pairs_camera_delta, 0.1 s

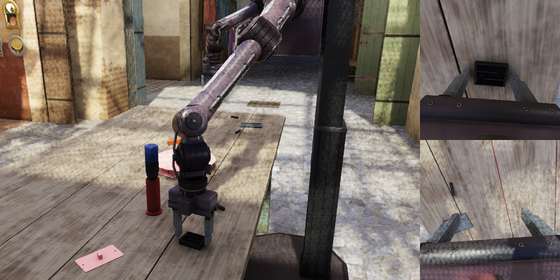R 23 -265 1863, 0 95 30, -90 -13 41, 110. L -42 234 901, -1 95 30, 89 14 -43, 72. Base. Camera 1273, 1 -96 -30

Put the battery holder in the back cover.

R: position x=+0 y=+0 z=+0 | L: position x=+1 y=+1 z=-1 rotation rx=+0.0 ry=+0.0 rz=+0.0 grip=-20 | base forward=+0 left=+0 turn_left=+0.0
